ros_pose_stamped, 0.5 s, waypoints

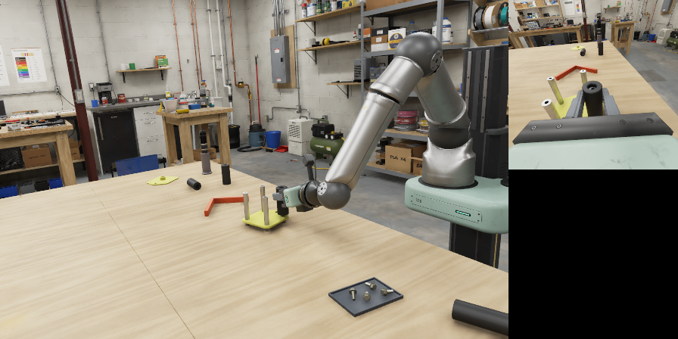R 532 -180 84, 0 -97 -25, -100 -1 0, 32. Base. Camera 1106 687 426, -48 -85 -24, -86 50 -7
pose: {position: {x: 0.5319, y: -0.1801, z: 0.0839}, orientation: {x: 0.562, y: -0.557, z: 0.432, w: 0.432}}
gripper: {position: 0.0323}
base: {forward: 0.0000, left: 0.0000, turn_left: 0.000}

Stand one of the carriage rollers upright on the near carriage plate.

pose: {position: {x: 0.5314, y: -0.1806, z: 0.0758}, orientation: {x: 0.558, y: -0.564, z: 0.437, w: 0.424}}
gripper: {position: 0.0000}
